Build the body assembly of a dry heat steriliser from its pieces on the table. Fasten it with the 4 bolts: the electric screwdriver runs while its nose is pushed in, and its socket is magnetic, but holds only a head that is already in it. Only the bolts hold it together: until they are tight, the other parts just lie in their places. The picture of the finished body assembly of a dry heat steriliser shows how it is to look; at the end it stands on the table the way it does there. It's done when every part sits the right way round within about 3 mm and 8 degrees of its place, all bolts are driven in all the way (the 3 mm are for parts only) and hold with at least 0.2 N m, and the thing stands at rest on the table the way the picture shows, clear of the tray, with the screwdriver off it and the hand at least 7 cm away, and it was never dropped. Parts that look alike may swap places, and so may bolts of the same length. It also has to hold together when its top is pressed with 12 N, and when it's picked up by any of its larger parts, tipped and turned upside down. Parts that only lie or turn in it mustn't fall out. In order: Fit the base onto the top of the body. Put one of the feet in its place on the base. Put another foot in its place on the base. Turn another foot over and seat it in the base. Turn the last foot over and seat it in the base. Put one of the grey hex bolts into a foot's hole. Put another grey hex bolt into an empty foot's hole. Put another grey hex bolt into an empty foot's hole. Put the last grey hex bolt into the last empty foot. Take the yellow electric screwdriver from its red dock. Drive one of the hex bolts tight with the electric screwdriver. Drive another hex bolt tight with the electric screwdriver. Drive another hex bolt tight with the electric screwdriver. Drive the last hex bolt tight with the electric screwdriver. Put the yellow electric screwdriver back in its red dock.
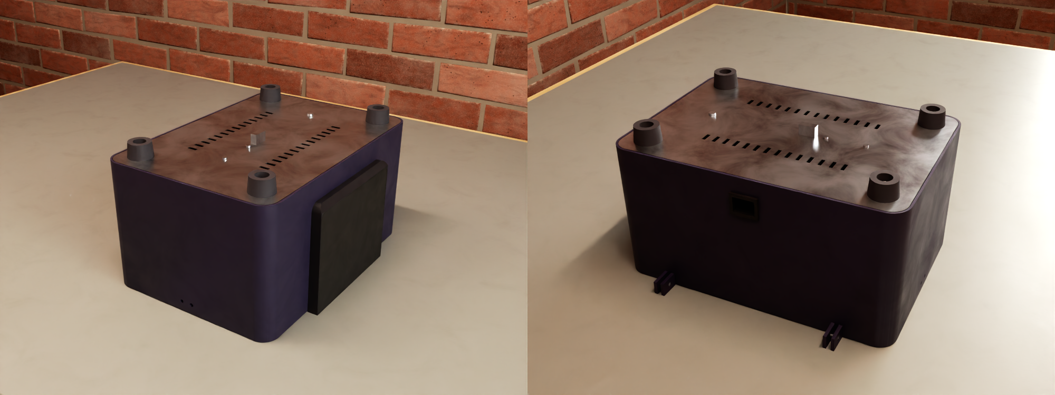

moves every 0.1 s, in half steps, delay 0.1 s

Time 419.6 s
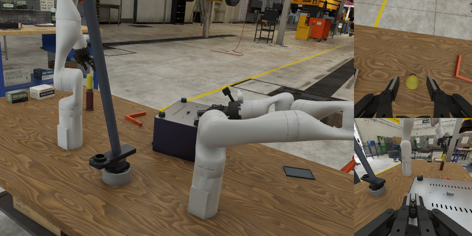C520 R535600550405524519520501598008e641566464 L394596673523587545590499456057e400479580

R499512501
R499516501
R499514501
R500512500
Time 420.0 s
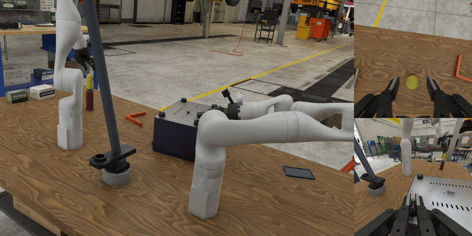C520 R535603551405524519520501598008e641568465 L394596673523587545590499456057e400479580

R500508500
R500506497
R500506497
R501504499
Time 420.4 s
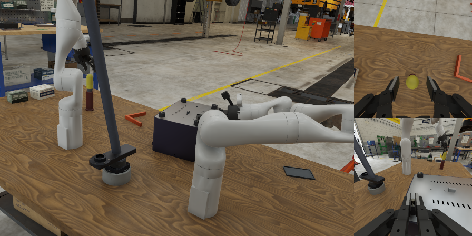C520 R535605550405524519520501598008e642569465 L394596673523587545590499456057e400479580

R504500501
R501500501
R497500503
R496500499
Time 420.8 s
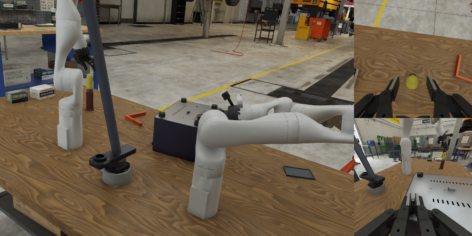C520 R535605551405524519520501598008e642569465 L394596673523587545590499456057e400479580

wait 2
R501500499
hold
R501502501
hold
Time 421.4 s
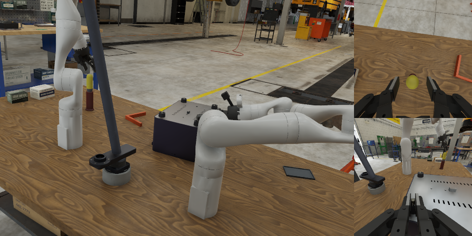C520 R535605550405524519520501598008e642569464 L394596673523587545590499456057e400479580

R499502501
hold
hold
hold
hold
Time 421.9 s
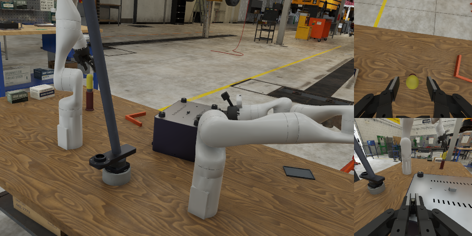C520 R535605550405524519520501598008e642569465 L394596673523587545590499456057e400479580

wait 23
R500500500500500500514
R500500500500500500506
hold
hold
hold
hold
